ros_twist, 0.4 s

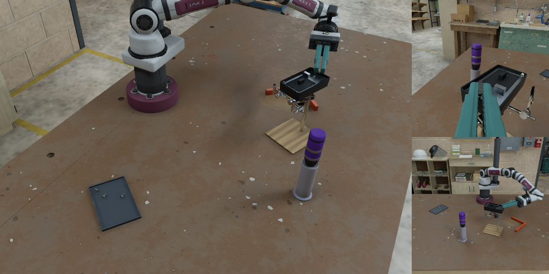R 500 103 215, 23 -96 -19, -97 -22 -4, 5. Camera 682 -855 767, -37 66 -66, 87 49 1

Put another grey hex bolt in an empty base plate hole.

twist: {linear: {x: 0.000, y: 0.000, z: 0.000}, angular: {x: 0.00, y: 0.00, z: 0.00}}
gripper: {position: 0.020}
